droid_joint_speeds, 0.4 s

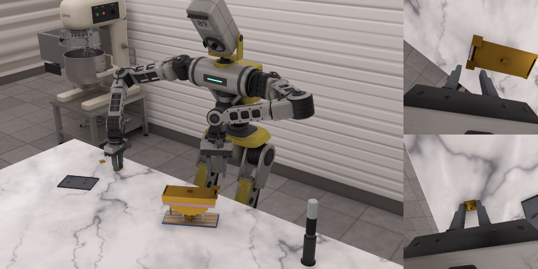R joints 59 67 -88 103 -109 67 -60, 378 -336 12, 0 0 -100, 99 17 0, 25. L joints 101 55 -109 121 -99 81 97, 401 230 176, 14 10 -98, 51 -86 -2, 42. Torso joints 414. Base. Camera 1642 1181 1031, -71 -58 -41, -63 78 -2

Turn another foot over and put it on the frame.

[0.02, 0.02, 0.02, 0.04, 0.02, 0.04, 0.00, 0.86, 0.00, 0.02, 0.02, 0.00, 0.03, -0.04, -0.09, 0.58, 0.000, 0.000, 0.000, 0.000]
